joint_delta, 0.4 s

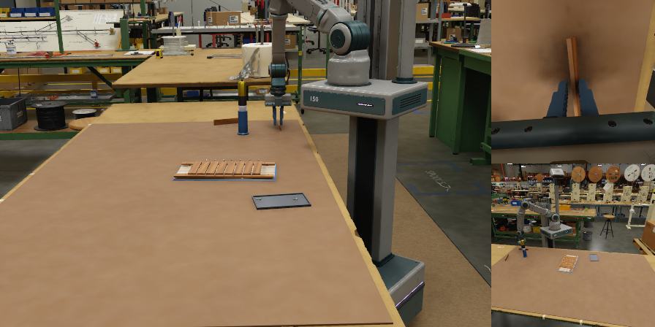R joints 101 56 -8 114 34 12 0, -77 -414 25, 0 0 -100, -65 76 0, 15. Torso joints 611. Base. Camera 1824 1027 547, -73 -62 -28, -65 76 -2

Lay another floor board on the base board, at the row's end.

R491501497495502504506514 B500500500
